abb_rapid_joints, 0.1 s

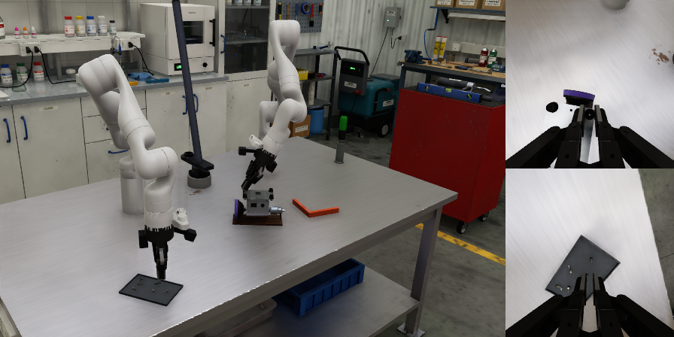R joints -36 50 -31 82 28 56 64, 574 -509 76, -1 0 -100, 91 -41 -1, 9. L joints 34 32 3 108 -44 49 -59, 348 -26 132, -25 -43 -87, -87 50 0, 14. Camera 1560 -1043 804, -71 61 -36, 64 77 4
T_ROB_R: MoveAbsJ [-36.4,50.0,-31.1,82.2,28.5,56.0,63.9], vmax, fine, tool0;
T_ROB_R: g_MoveTo 8.8;
T_ROB_L: MoveAbsJ [33.8,32.3,3.4,107.7,-43.8,48.8,-58.9], vmax, fine, tool0;
T_ROB_L: g_MoveTo 14.0;

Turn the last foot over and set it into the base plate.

T_ROB_R: MoveAbsJ [-36.0,52.0,-30.9,82.6,30.0,53.9,65.4], vmax, fine, tool0;
T_ROB_R: g_MoveTo 9.4;
T_ROB_L: MoveAbsJ [33.8,32.4,3.4,107.7,-43.8,48.8,-58.9], vmax, fine, tool0;
T_ROB_L: g_MoveTo 0.0;
